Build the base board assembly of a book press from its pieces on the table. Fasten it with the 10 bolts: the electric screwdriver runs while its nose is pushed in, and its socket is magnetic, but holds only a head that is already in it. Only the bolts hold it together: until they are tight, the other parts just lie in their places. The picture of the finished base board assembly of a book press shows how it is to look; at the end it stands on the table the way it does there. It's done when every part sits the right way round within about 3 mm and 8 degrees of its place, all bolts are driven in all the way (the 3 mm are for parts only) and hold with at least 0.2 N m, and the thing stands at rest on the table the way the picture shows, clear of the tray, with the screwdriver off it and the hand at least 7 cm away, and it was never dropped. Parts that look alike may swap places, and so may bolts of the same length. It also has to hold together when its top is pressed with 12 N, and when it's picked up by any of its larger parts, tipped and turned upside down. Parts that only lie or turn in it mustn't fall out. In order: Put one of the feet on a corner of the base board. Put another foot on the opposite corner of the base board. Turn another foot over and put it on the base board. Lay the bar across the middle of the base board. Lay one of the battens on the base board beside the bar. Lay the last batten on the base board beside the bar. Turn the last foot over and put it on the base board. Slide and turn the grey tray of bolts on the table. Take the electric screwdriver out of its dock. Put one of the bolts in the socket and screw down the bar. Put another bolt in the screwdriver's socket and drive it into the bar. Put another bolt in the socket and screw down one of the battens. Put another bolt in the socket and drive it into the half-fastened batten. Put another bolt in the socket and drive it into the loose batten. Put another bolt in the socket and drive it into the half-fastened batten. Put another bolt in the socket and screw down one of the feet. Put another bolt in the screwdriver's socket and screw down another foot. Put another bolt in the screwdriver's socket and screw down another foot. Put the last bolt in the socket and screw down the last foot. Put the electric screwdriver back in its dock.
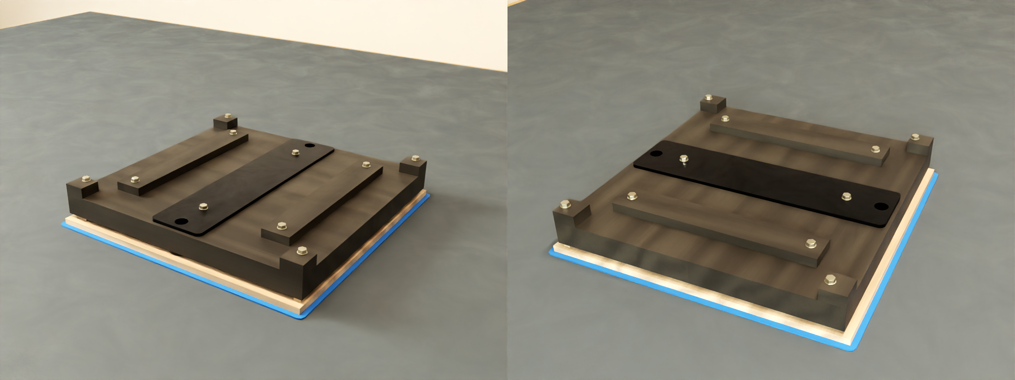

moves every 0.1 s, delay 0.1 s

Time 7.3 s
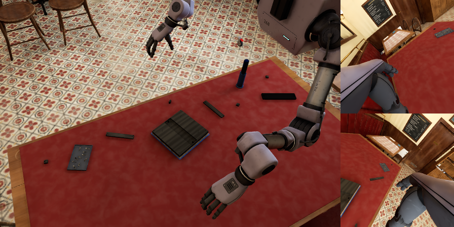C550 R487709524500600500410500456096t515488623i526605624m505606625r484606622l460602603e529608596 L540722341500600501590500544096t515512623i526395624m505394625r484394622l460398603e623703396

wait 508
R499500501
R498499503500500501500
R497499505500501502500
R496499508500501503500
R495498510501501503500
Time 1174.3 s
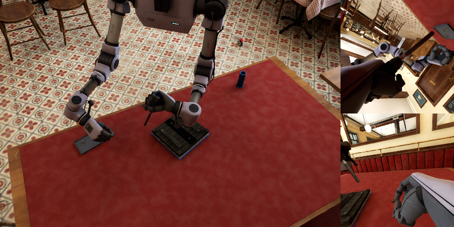C550 R431767437576564512529483406000t515540608i521550609m505544571r489541563l473539556e418727526 L468718443416462461546488412000t535436603i521461566m505462567r489467562l474469559e542735515

R527485486515518476500 L493472491495503510500i499494493m502492489r501492492l500490489
R525486488513516479500 L494477492496503509500i499494493m502492489r501492493l500490489
R519490492510512484500 L496483494496502507500i499494493m502492489r501492493l500490489
R513493494507509489500 L497488496497501505500i499494493m502492489r501492493l500490488
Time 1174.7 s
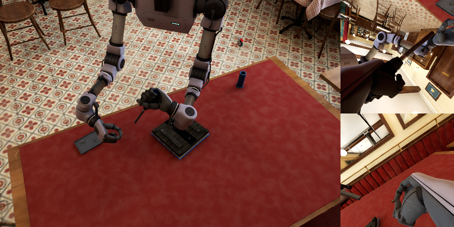C550 R443759430595532500500500400000t515540608i521550609m505544571r489541563l473539556e425730529 L465705439422446469543488411000t535436603i521461566m505462567r489467562l474469559e535733507

R507496496504505494500 L497493498i499494493m502492489r501492493l500490488
Li499494493m502492489r501492493l500490488
L500499500500500500500i499494493m502492489r501492493l500490489
R500500500 L500500500i499494493m502492489r501492493l500490489
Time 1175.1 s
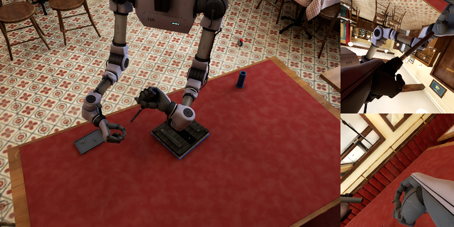C550 R447757428597522494492508401000t515540608i521550609m505544571r489541563l473539556e429731531 L464701438424441472543488411000t535436603i521461566m505462567r489467562l474469559e533732505

Li499494493m502492489r501492493l500490489
Li499494493m502492489r501492493l500490489
Li499494493m502492489r501492493l500490489
Li499494493m502492489r501492493l500490489
Li499494493m502492489r501492493l500490489
Li499494493m502492489r501492493l500490489
Li499494493m502492489r501492493l500490489
Li499494493m502492489r501492493l500490489
Li499494493m502492489r501492493l500490489
Li499494493m502492489r501492493l500490489
Li499494493m502492489r501492493l500490489
Li499494493m502492489r501492493l500490489
Li499494493m502492489r501492493l500490489
Li499494493m502492489r501492493l500490489
Rt502504498 Li499494493m502492489r501492493l500490489
Li499494493m502492489r501492493l500490489
Li499494493m502492489r501492493l500490489
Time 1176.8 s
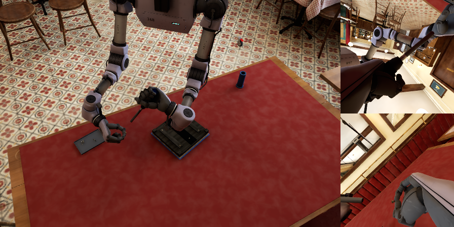C550 R447757428597522494492507401000t515540608i521550609m505544571r489541563l473539556e429731531 L464701438424441472543488411000t535436603i521461566m505462567r489467562l474469559e533732505

Li499494493m502492489r501492493l500490489
Li499494493m502492489r501492493l500490489
Li499494493m502492489r501492493l500490489
Li499494493m502492489r501492493l500490489
Li499494493m502492489r501492493l500490489
Li499494493m502492489r501492493l500490489
Li499494493m502492489r501492493l500490489
Li499494493m502492489r501492493l500490489
Li499494493m502492489r501492493l500490489
Li499494493m502492489r501492492l500490489
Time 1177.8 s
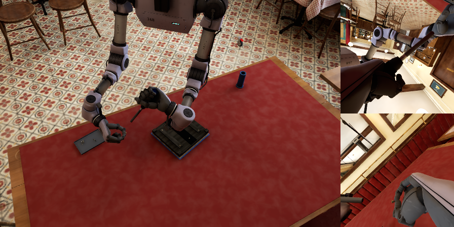C550 R447757428597522494492507401000t515540607i521550609m505544571r489541563l473539556e429731531 L464701438424441472543488411000t535436603i521461566m505462567r489467562l474469559e533732505

Li499494493m502492489r501492492l500490489
Li499494493m502492489r501492493l500490489
Li499494493m502492489r501491493l500490489
Li499494493m502492489r501491493l500490489
Li499494493m502492489r501492493l500490489
Li499494493m502492489r501492492l500490489
Li499494493m502492489r501492492l500490489
Li499494493m502492489r501492493l500490489
Li499494493m502492489r501491493l500490489
Li499494493m502492489r501491493l500490489
Li499494493m502492489r501492493l500490489
Li499494493m502492489r501492492l500490489
R501500500500501500500 Li499494493m502492489r501492492l500490489
R503501500499503500500 L498502502498500498500i499494493m502492489r501492493l500490489
R505502499498505501500 L495506504496500495500i499494493m502492489r501491493l500490489
R504501499498504501500 L491510507493499492500i499494493m502492489r501491493l500490489
R503500500499502501500 L489512509490498490500i499494493m502492489r501492493l500490489
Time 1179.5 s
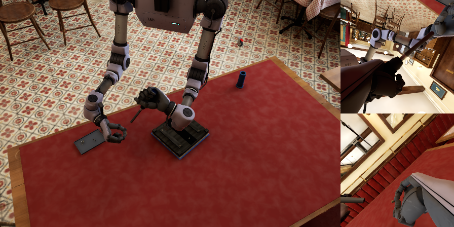C550 R448757428597522490488506401000t515540607i521550609m505544571r489541563l473539556e431732533 L463703439423443473543484411000t535436603i521461566m505462567r489467562l474469559e533732505

R505501499497505502500 L488513511489498489500i499494493m502492489r501492492l500490489
R509501499496509502500 L489513510490498489500i499494493m502492489r501492492l500490489
R510498502497508501500 L492510508492499491500i499494493m502492489r501492493l500490489
R508493504498504501500 L495506505495499494500i499494493m502492489r501491493l500490489
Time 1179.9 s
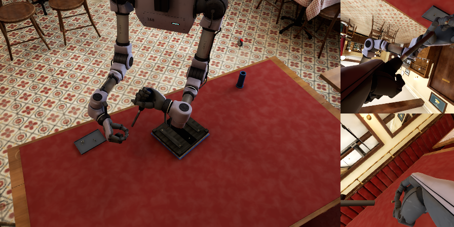C550 R450758427595524481480502402000t515540607i521550609m505544571r489541563l473539556e436733537 L458709444415451479542464417000t535436603i521461566m505462567r489467562l474469559e532733508

R505491504498502501500 Li499494493m502492489r501491493l500490489
R504492504 L499500500i499494493m502492489r501492493l500490489
R502495502 Li499494493m502492489r501492492l500490489
Li499494493m502492489r501492492l500490489
